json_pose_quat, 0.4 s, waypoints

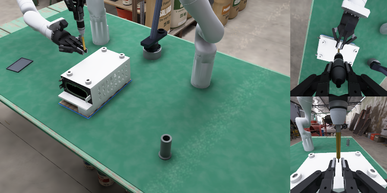R 400 -97 193, 0 99 -14, 100 0 0, 14. L 400 -75 368, 0 0 -100, -94 -34 0, 29. Camera 1078 749 826, -61 -45 -65, -60 80 1
{"right": {"position": [0.400, -0.097, 0.193], "rotation": [0.465, -0.534, -0.534, -0.462], "gripper": 0.014}, "left": {"position": [0.400, -0.075, 0.368], "rotation": [0.000, 0.818, -0.575, 0.000], "gripper": 0.029}}

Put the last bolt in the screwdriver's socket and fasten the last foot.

{"right": {"position": [0.400, -0.119, 0.197], "rotation": [0.448, -0.540, -0.549, -0.454], "gripper": 0.015}, "left": {"position": [0.398, -0.074, 0.369], "rotation": [0.000, 0.819, -0.574, 0.000], "gripper": 0.000}}
